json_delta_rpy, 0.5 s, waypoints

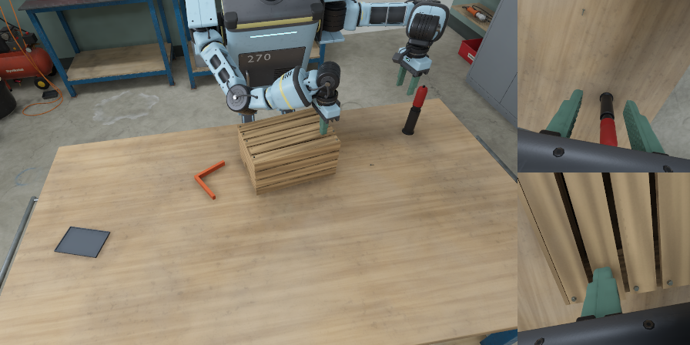R 462 118 174, 2 1 -100, -98 -17 -2, 0. L 397 420 267, 0 0 -100, -99 -16 0, 52. Base. Camera 1331 -203 931, -68 7 -73, 15 99 -4

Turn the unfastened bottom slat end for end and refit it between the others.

{"right": {"position": {"x": 1.4, "y": -4.6, "z": -21.8}, "rotation": {"roll": -0.9, "pitch": 1.3, "yaw": -0.6}}, "left": {"position": {"x": 2.2, "y": 0.1, "z": -1.0}, "rotation": {"roll": 0.0, "pitch": 0.1, "yaw": 0.0}}, "base": {"forward": -0.1, "left": 0.0, "turn_left": 0.0}}
